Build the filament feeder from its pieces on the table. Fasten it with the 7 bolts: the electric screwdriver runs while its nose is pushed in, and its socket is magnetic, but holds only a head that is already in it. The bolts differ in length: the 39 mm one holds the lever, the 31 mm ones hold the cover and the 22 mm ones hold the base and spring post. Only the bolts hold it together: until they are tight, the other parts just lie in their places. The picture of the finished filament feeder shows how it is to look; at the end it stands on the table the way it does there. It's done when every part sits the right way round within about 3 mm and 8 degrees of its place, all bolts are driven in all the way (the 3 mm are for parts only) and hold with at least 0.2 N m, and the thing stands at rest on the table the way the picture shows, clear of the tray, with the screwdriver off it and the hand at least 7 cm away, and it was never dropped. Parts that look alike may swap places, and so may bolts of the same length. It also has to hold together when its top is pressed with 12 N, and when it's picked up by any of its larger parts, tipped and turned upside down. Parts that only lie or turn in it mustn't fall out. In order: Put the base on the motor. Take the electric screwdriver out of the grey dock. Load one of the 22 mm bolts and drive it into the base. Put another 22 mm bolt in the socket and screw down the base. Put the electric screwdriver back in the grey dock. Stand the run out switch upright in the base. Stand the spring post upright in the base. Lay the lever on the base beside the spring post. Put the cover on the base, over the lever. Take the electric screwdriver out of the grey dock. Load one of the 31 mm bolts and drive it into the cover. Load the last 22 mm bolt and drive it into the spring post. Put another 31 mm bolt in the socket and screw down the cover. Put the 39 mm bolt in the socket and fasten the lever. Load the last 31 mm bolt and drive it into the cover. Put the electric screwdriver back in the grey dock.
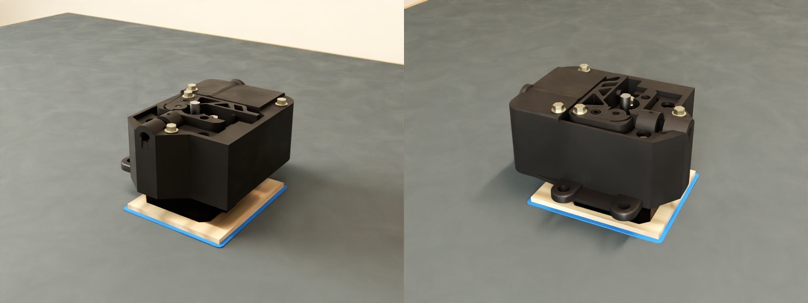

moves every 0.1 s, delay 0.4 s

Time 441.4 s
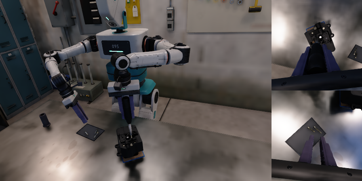C529 R414652441533594488508484402018e357578516 L480623406501600500400501498033e545566441

R496510501509526511500
R496510501508526511500
R497509501506524510500e519495484
R497508501505521509500
R498506501503515507500
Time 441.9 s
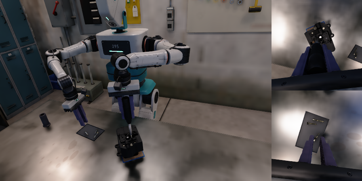C529 R411656442514599496466501406018e365574508 L480623406501600500400501498033e545566441

R499505500502510505497
R500502500501505503496
R500501500500501501509
R500500500500500500497
R500500500500500500497
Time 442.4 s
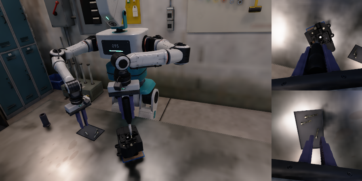C529 R410661443496600505429501430018e375572500 L480623406501600500400501498033e545565441

hold
hold
hold
hold
hold
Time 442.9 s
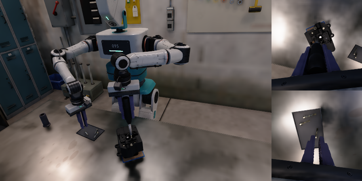C529 R410661442494600506427500432011e377573499 L480623406501600500400501498033e545565441

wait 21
L499500500
L499501500
L499502500
L500502500
L500502500
